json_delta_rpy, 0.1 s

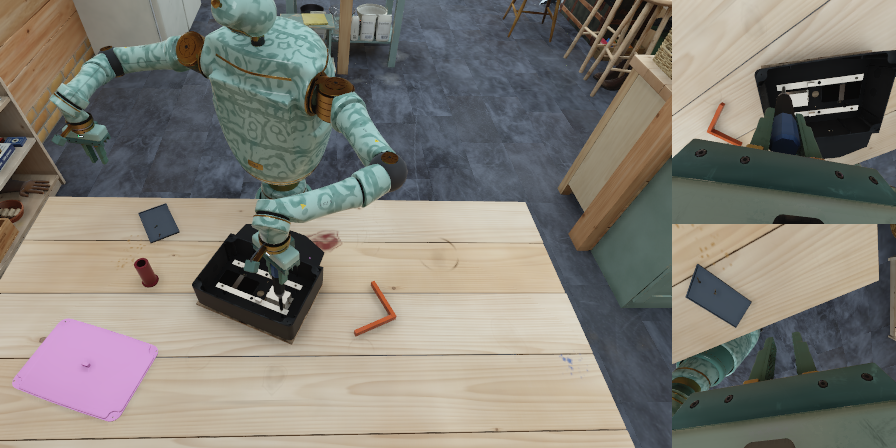R 418 -400 200, 0 0 -100, 34 -94 0, 24. L 517 334 230, 1 -1 -100, -26 -97 0, 27. Base. Camera 966 694 1083, -59 -28 -76, -47 88 4

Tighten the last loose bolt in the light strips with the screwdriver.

{"left": {"position": {"x": 0.5, "y": -17.7, "z": 1.7}, "grip": 0.00}}
